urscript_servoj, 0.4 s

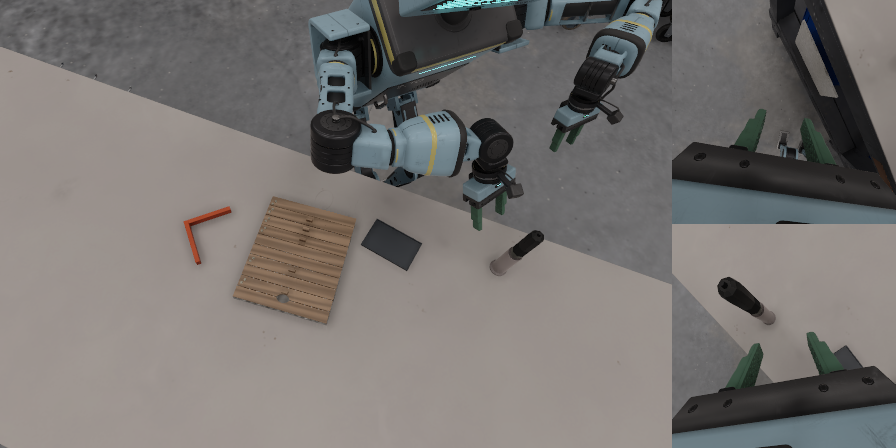R joints 140 31 -97 107 -99 75 -113, 564 -90 986, 45 11 -88, 19 -98 -2, 62. L joints 149 63 -112 133 88 -80 -109, 434 270 926, 24 2 -97, 5 -100 0, 49. Torso joints 349. Base. Camera 788 -620 1811, -38 21 -90, 41 91 5
servoj([2.4410, 0.5483, -1.6968, 1.8668, -1.7242, 1.3072, -1.9675]) # right
rq_move(111) # right
servoj([2.5987, 1.1009, -1.9465, 2.3126, 1.5362, -1.3915, -1.8969]) # left
rq_move(140) # left
set_torso([0.349])
set_base([0.000, 0.000, 0.0000])

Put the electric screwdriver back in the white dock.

servoj([2.4592, 0.7694, -1.7346, 2.0862, -1.6712, 1.3744, -1.8544]) # right
servoj([2.6015, 1.1009, -1.9450, 2.3131, 1.5383, -1.3941, -1.8968]) # left
set_base([0.000, 0.000, -0.0003])
